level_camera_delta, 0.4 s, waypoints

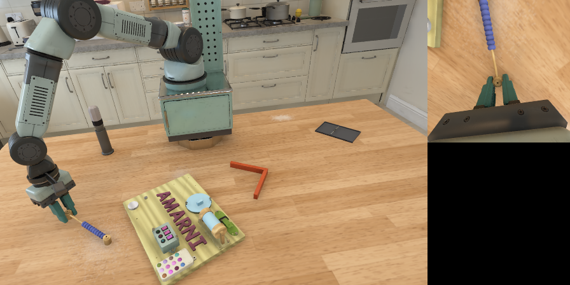R -448 539 508, 8 100 -5, -48 0 -88, 19. Camera 575, -4 54 84, 100 7 0

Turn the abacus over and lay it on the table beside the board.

R500518501505500509498
